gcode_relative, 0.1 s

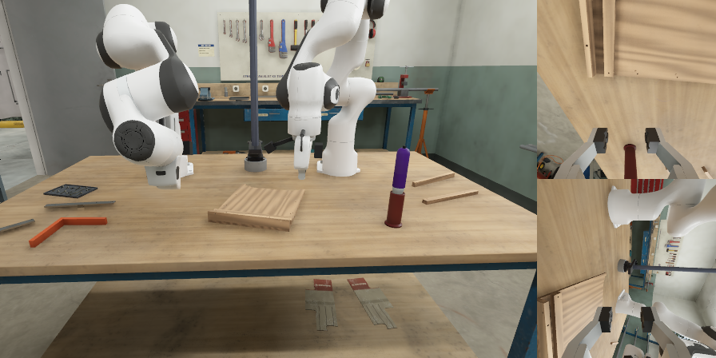R 533 -205 983, -95 0 -30, -30 -1 95, 31. L 508 134 911, 0 0 -100, -98 20 0, 40. Camera 1343 5 1186, -94 4 -33, 4 100 0

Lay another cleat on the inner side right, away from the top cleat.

T2 G91 G1 X-8.9 Y16.3 Z10.4 A0.0 B0.0 C0.8 S40.5
